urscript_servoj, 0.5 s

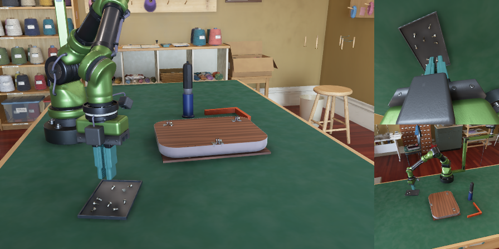R joints 33 42 -51 103 23 64 -7, 134 -403 53, 0 0 -100, -92 38 0, 9. Camera 200 -1078 375, 15 94 -32, 99 -16 -1
servoj([0.5827, 0.7386, -0.8974, 1.8052, 0.3964, 1.1149, -0.1249])
rq_move(231)

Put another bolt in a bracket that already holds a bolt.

servoj([0.5634, 0.7926, -0.9196, 1.8254, 0.4816, 1.0944, 0.0321])
rq_move(230)
